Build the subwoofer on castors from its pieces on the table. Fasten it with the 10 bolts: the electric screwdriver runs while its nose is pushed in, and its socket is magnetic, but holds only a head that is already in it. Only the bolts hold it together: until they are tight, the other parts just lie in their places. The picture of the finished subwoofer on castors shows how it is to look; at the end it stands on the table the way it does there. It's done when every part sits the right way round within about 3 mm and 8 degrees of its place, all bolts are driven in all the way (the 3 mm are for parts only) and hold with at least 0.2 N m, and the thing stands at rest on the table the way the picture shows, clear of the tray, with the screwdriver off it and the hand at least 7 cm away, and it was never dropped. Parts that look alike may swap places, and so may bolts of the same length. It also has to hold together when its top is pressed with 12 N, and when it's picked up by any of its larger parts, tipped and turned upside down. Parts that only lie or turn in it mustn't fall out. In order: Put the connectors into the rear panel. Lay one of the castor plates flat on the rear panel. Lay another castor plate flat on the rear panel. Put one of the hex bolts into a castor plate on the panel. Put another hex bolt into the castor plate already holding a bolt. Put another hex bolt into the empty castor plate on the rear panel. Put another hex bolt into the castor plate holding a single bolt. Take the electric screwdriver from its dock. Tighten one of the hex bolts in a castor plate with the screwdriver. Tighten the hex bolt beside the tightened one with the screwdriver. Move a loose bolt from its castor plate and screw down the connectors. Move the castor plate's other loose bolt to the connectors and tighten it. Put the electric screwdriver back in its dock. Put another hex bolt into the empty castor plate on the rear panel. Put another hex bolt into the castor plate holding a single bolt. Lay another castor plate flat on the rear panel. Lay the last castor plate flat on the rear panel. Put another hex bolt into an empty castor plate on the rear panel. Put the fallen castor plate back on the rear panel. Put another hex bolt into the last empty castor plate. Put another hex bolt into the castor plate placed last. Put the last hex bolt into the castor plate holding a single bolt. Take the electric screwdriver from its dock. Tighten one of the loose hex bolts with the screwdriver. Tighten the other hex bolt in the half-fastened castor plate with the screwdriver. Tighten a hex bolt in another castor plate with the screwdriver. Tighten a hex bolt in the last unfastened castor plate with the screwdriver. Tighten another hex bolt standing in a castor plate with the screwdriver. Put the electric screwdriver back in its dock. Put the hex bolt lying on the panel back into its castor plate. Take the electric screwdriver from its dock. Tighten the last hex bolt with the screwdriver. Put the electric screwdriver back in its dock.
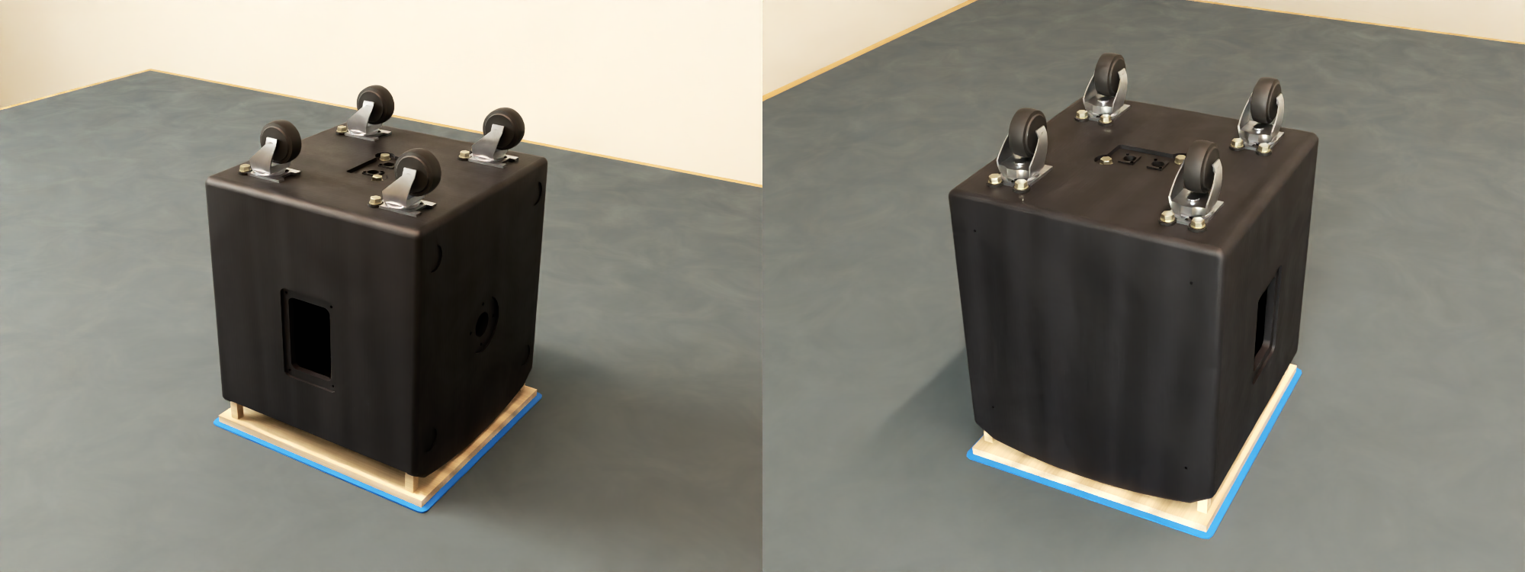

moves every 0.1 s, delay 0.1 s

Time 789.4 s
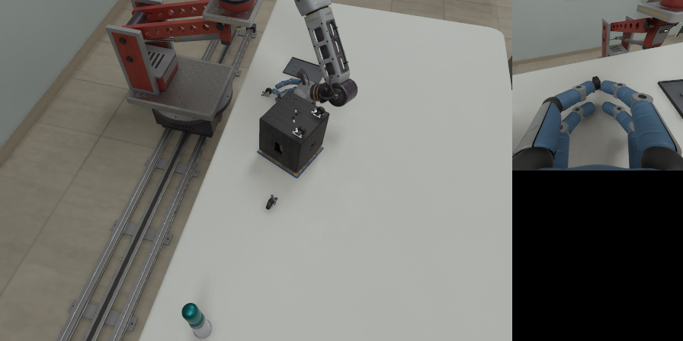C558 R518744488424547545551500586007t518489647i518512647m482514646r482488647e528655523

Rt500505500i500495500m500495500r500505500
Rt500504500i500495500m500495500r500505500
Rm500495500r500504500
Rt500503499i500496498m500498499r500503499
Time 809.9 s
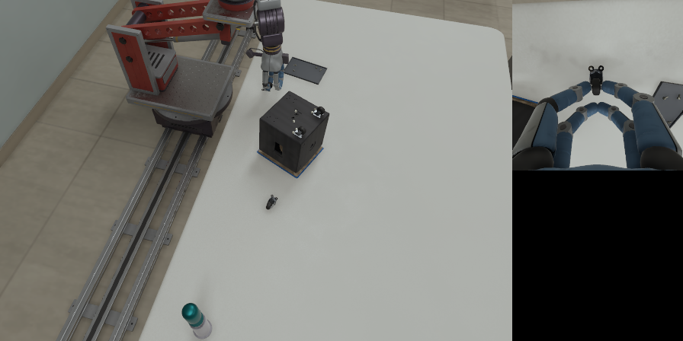C558 R514734489509600497527501596014t518484646i518513646m482505645r482494645e493599548

R501460478500505500500
R501456476501506500500
R502456474501507500500
R501460473500507501500
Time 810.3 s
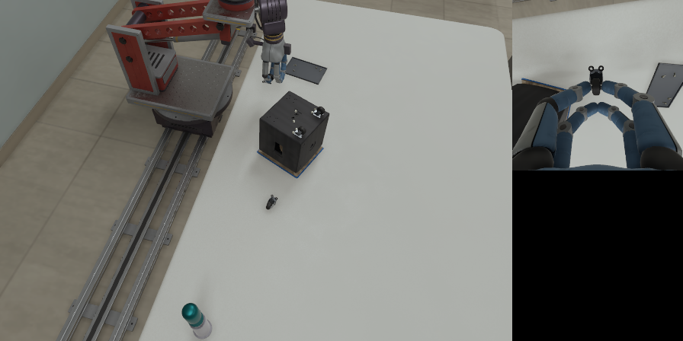C558 R514716480508600497535500594014t518484646i518513646m482505645r482494645e491595553

R501465470500507501500
R500470463500507500500
R500476458500507500500
R500480458500507500500
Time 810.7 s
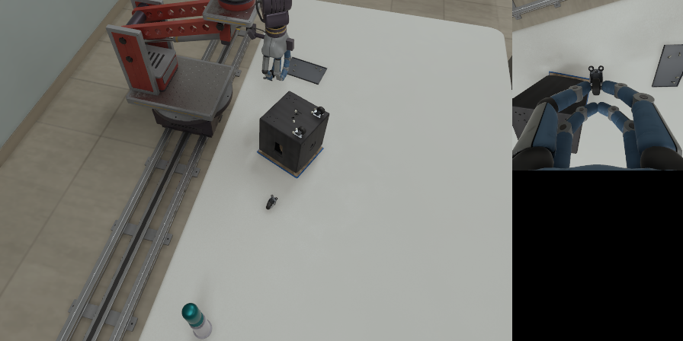C558 R514702466507600496544500590014t518484646i518513646m482505645r482494645e490596551

R501482456500507500500
R501483452500507500500
R501486451499507500500
R500489454499506500500
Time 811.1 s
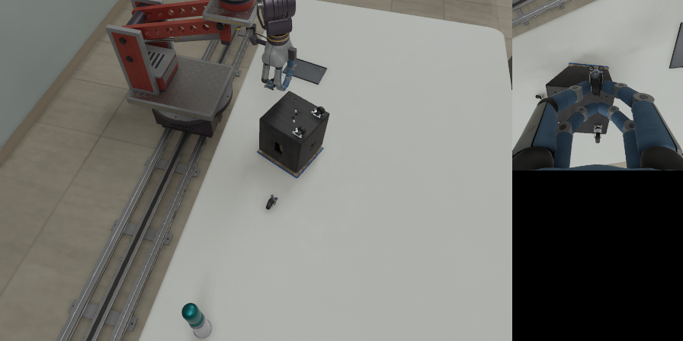C558 R515694447507600496553500585014t518484646i518513646m482505645r482494645e491605540

R500493458500506500500
R500498458500506500500
R501502464499505500500
R501506474499504500500t500509497
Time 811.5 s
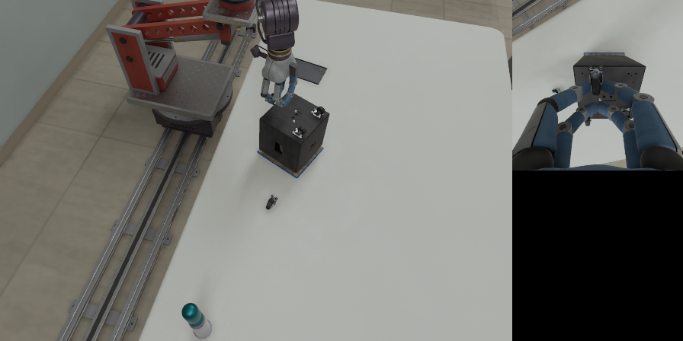C558 R515692429506600495560500580014t518484646i518513646m482505645r482494645e493621526

R501506485
R500507493
R500504498
hold
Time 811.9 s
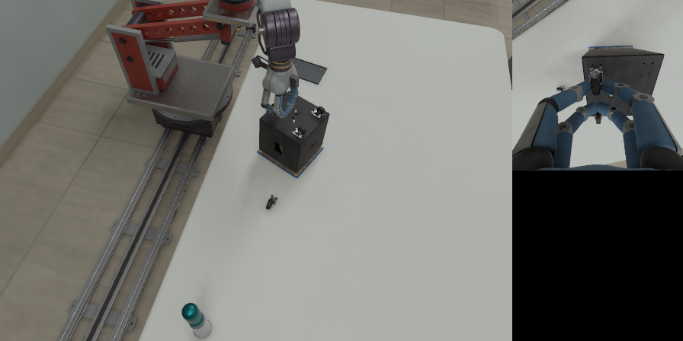C558 R516695423506600495563501578013t518484646i518513646m482505645r482494645e494631519

hold
hold
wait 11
R500502499t500508497i500487495
R501506499501500499500
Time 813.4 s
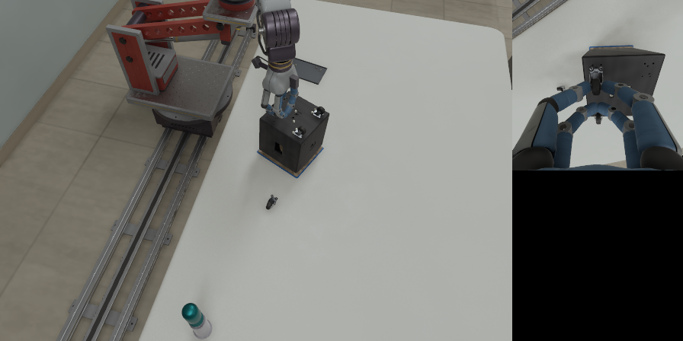C558 R516695423506600494562501578013t518484646i518513646m482505645r482494645e494631519

R501509500
R500510500
R500509500500499500500
R500508500
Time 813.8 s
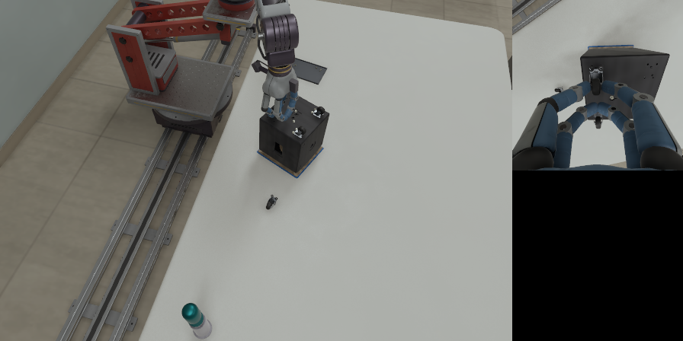C558 R516698423507600495562500578013t518484646i518513646m482505645r482494645e494632519

R500505500
hold
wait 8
R500500501
R500501501499500499500
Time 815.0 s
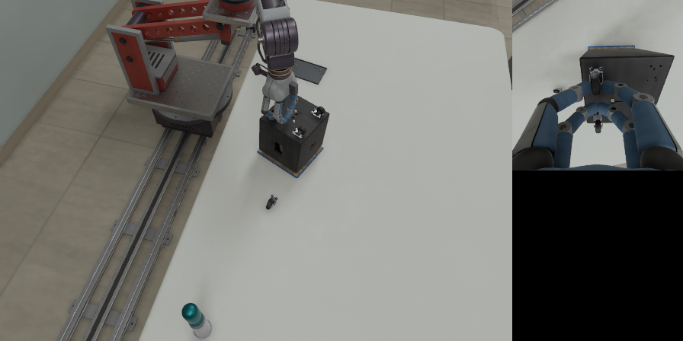C558 R516700423507600495562500579013t518484646i518513646m482505645r482494645e494633519

R500501501
R500502501
hold
R500501500
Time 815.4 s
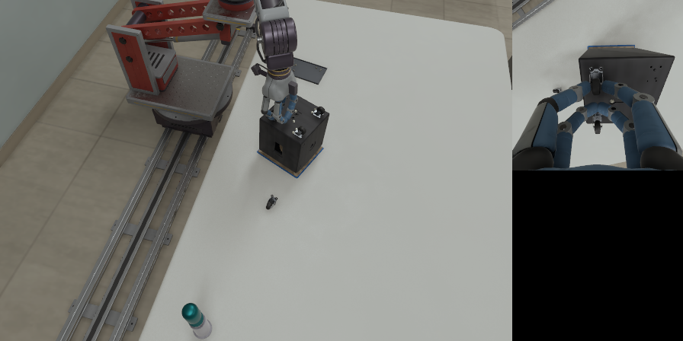C558 R516701423508600494562500579013t518484646i518513646m482505645r482494645e493631519

R500502500
R500503500
R500502500
R500502500
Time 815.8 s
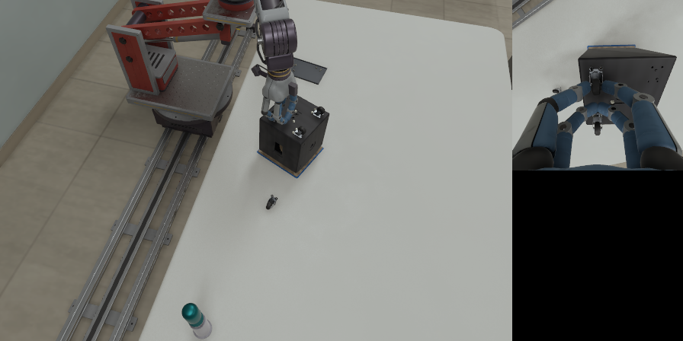C558 R516701423508600494562500579013t518484646i518513646m482505645r482494645e493631519

R500503500
R500500500
hold
hold
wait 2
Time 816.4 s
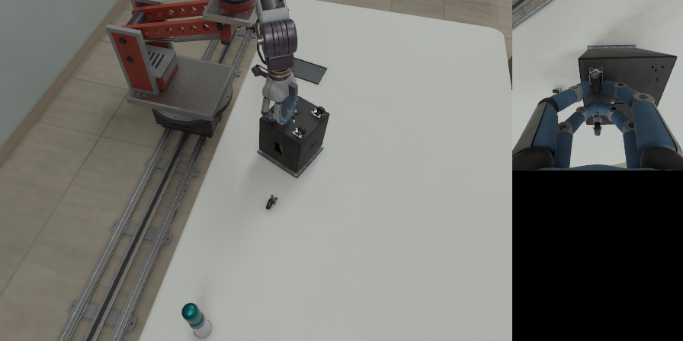C558 R516701423508600494562500579016t518483647i518514647m482506646r482493646e493631519

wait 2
Rt500504499i500493498m500494498r500506498
Rt500499500i500499500m500499500r500501500
Ri500501500m500501500r500499500
hold
Rt500500499i500501499m500501499r500499499
Rt500499500i500501500
Rt500495500i500505500m500505500r500495500
Rt500491500i500508500m500511501r500489501
Rt500494500i500506500m500513501r500488501
Rt500498500r500490501
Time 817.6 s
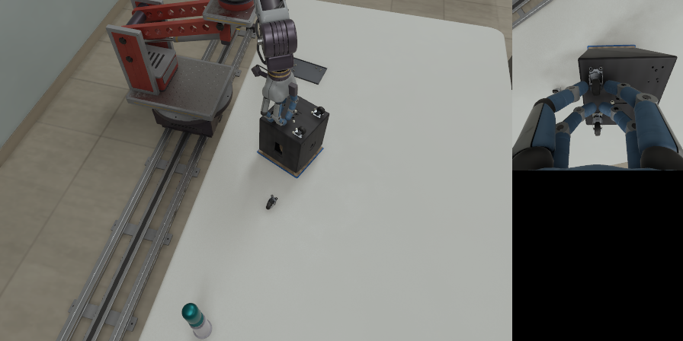C558 R516701423508600494562500579025t518478646i518519646m482511646r482488646e493631519

Rt500502500m500506500
Rt500503500
hold
hold
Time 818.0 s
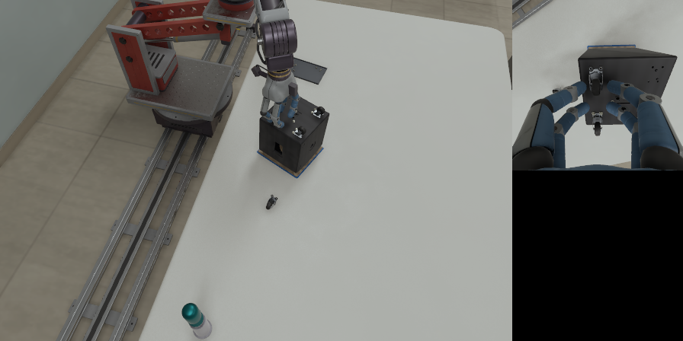C558 R516701423508600494562500579029t518477646i518522646m482521646r482479646e493631519

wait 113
R500499500
R500496500
R500492499
R500487499
R500484499
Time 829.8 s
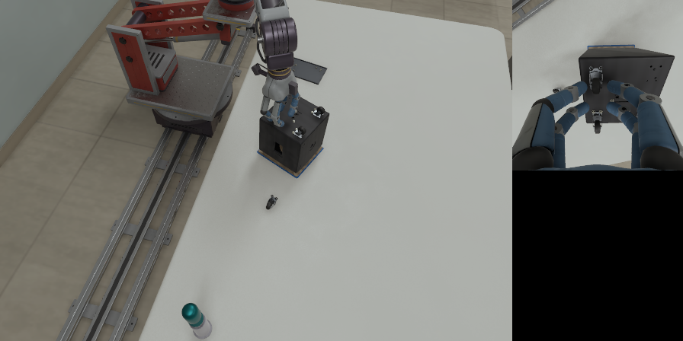C558 R516700423508600494562500579028t518478646i518522646m482522646r482479646e493631519

R500481500
R500482500
R500486500
R500492500
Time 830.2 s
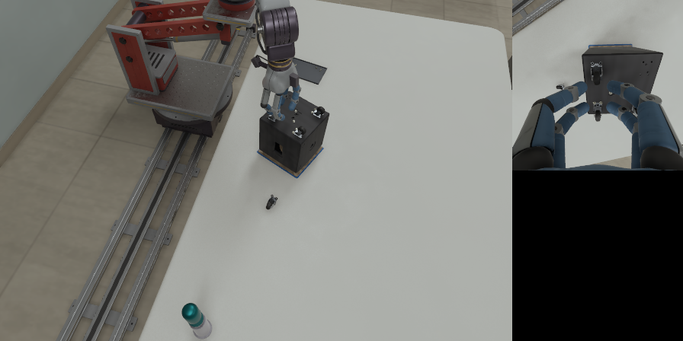C558 R516692423508600494562500579028t518478646i518522646m482522646r482479646e493631519

R500496500
R500499500
hold
hold
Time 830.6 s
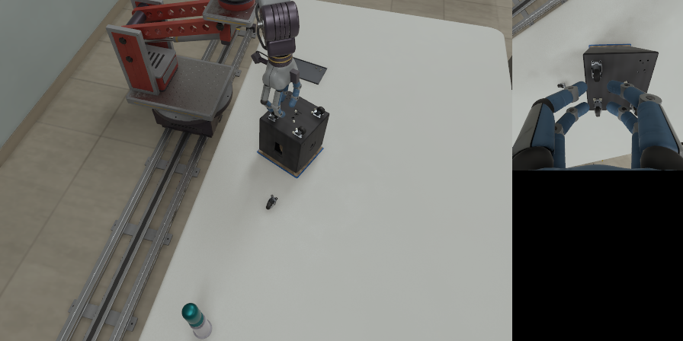C558 R516690423508600494562500579028t518478646i518522646m482522646r482479646e493631519

hold
B500498500
B500491500
B500481500
B500471500
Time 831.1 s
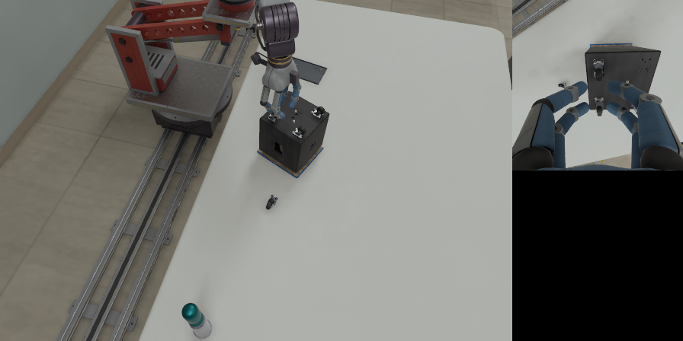C558 R515690421508600494562500579028t518478646i518522646m482522646r482479646e493631518

B501462500
B501453500
B500446500
B500440500
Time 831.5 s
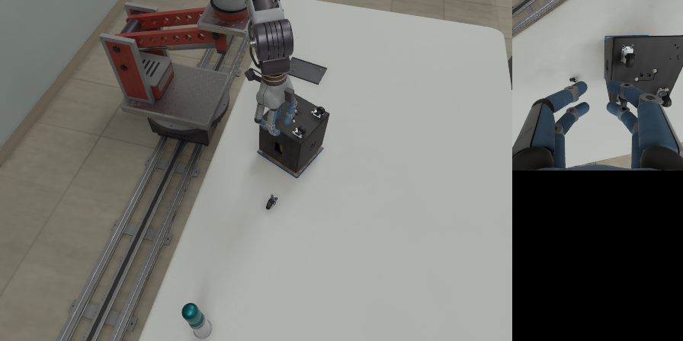C558 R511690405508600494562500579028t518478646i518522646m482522646r482479646e489631504

B501435500
B501431501
B501429501
B501428500
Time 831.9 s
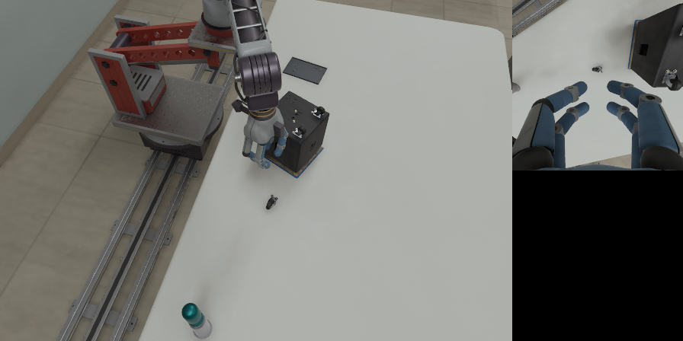C558 R505690378508600494562500579028t518478646i518522646m482522646r482479646e483631478

B501429500
B501431500
B500435500
B500440500
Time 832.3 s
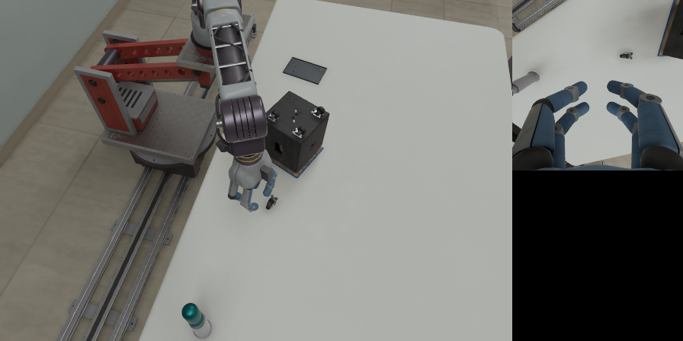C558 R497690350508600494562500579028t518478646i518522646m482522646r482479646e476631449

B501447500
B501454500
B500462500
B500471500
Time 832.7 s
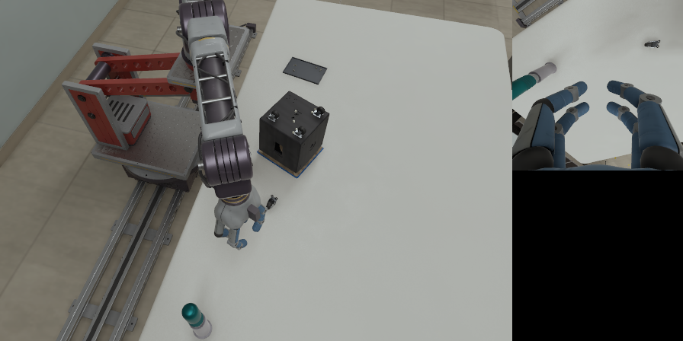C558 R492690329508600494562500579028t518478646i518522646m482522646r482479646e470632427

B500481500
hold
hold
hold
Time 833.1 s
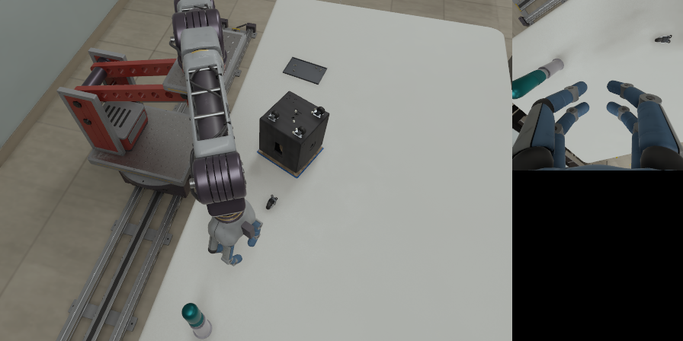C558 R490690322508600494562500579028t518478646i518522646m482522646r482479646e467632418

hold
hold
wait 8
R500501501501501500500
R502504505503503501500
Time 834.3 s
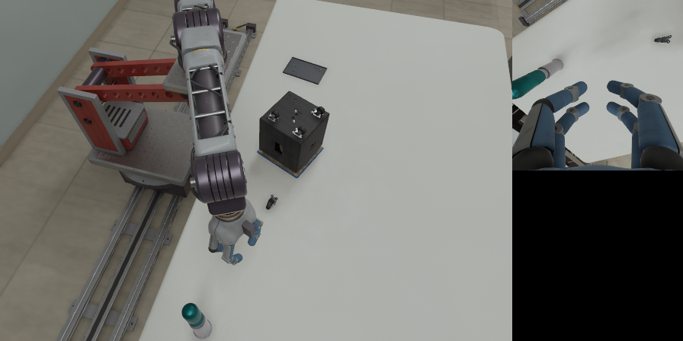C558 R490690322508600494562500579028t518478646i518522646m482522646r482479646e468631418

R504508511507507501500t500497500i500503500m500504500r500496500
R508514519512512502500t500493500i500507500m500507500r500493500
R510520527517517503500t500490500i500510500m500510500r500490500
R513525533521521504500t500489500i500512500m500511500r500489500
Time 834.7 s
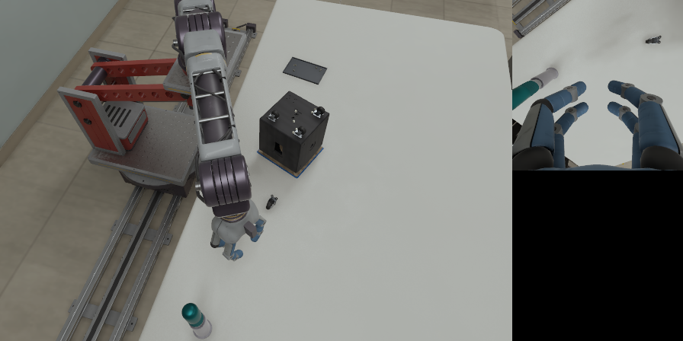C558 R492693327506600503569494572034t518475646i518524646m482524646r482476646e469634417

R513527535524523504500t500490500i500511500m500511500r500489500
R514528535525524504500
R514528535525524504500
R515530536526525505500
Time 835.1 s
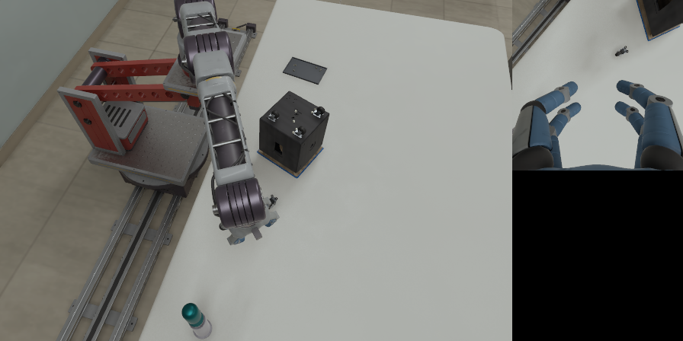C558 R497704342506594532589480542058t518463646i518537646m482536646r482464647e472644413

R514532536527526505500
R513531535526525504500
R512530533525524504500
R512530533525524504500
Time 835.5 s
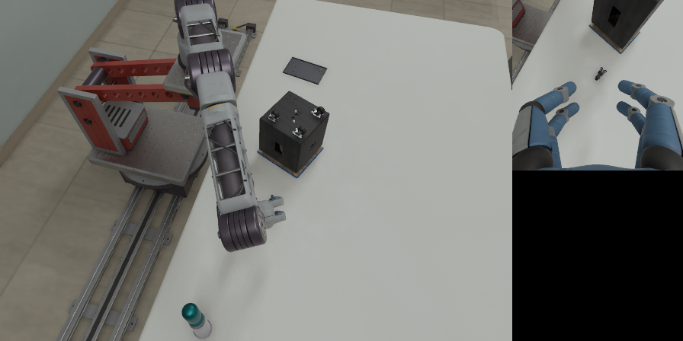C558 R503716358517578560598480500061t518462646i518538646m482538646r482462646e472652411

R511529532524524504500
R509527530521522503500
R507525525518518503500
R503517518513513502500
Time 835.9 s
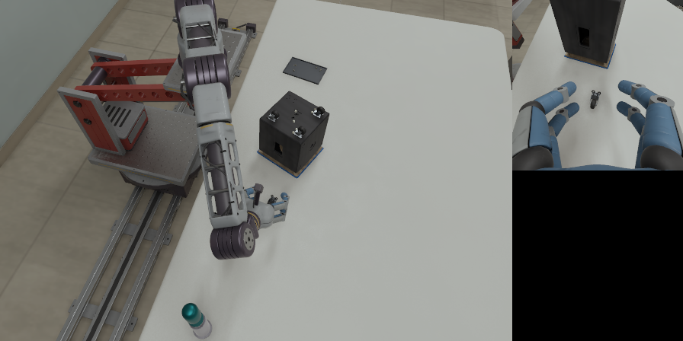C558 R508728372535557574592492462061t518462646i518538646m482538646r482462646e470654410

R502510511508508501500
R501503505
R501502501501501500500
R500500500
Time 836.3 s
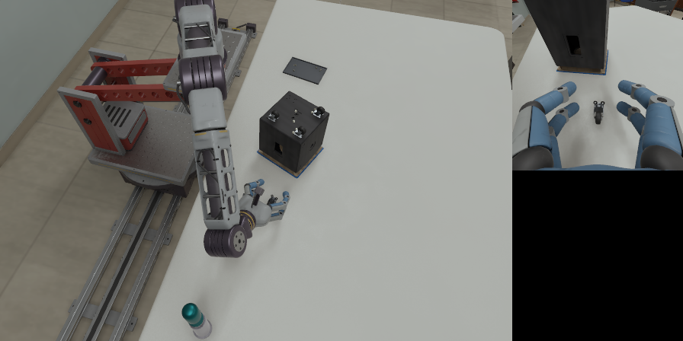C558 R510733377544547576587500450061t518462646i518538646m482538646r482462646e468655409

hold
hold
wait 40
R500501500t500501500i500499500m500499500r500501500
R500510499500503500500t500505500i500495500m500495500r500505500
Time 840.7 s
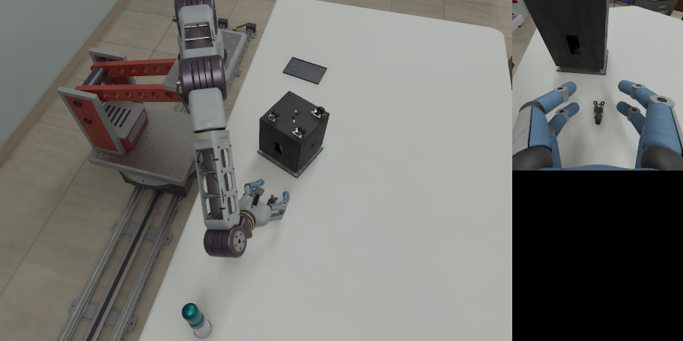C558 R510733377544547576586500450061t518462646i518538646m482538646r482462646e468655409

R499520499500505500500t500508500i500492500m500492500r500508500
R499523499500505500500t500511500i500489500m500489500r500511500
R500520499t500511500i500488500m500488500r500512500
R500515499500502500500t500502500i500498500m500498500r500502500
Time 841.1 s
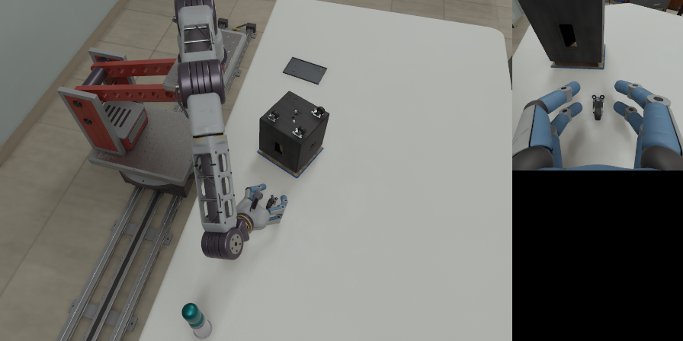C558 R510739377548547574584500445046t518469646i518531646m482531646r482469647e467658408

R500510500t500508498i500487497m500487497r500513497
R500505500t500517494i500476491m500476491r500525491
Rt500525491i500466485m500466485r500534485
Rt500520492i500473488m500473488r500527487
